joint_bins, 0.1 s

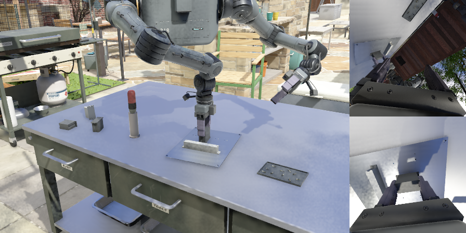R joints 73 -12 -119 106 -70 -22 154, 189 62 53, 0 -1 -100, -81 58 0, 55. L joints -51 42 43 118 -66 33 -33, 270 347 212, 44 -83 -36, 68 5 73, 91. Torso joints 461. Base. Camera 1411 -264 601, -92 15 -36, 18 98 -3

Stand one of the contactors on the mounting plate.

128 128 128 128 128 128 128 193 128 128 128 128 128 128 128 246 128 128 128 128
